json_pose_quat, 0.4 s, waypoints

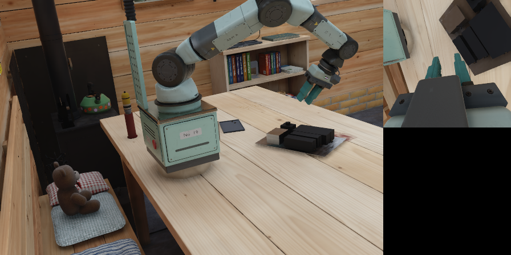R 443 -126 197, -44 38 -82, 88 -1 -47, 30. Camera -417 -1296 622, 32 89 -33, 92 -37 -11
{"arm": {"position": [0.443, -0.126, 0.197], "rotation": [0.300, -0.709, -0.637, 0.038], "gripper": 0.030}}

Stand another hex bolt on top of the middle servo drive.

{"arm": {"position": [0.444, -0.031, 0.224], "rotation": [0.400, -0.793, -0.434, 0.155]}}
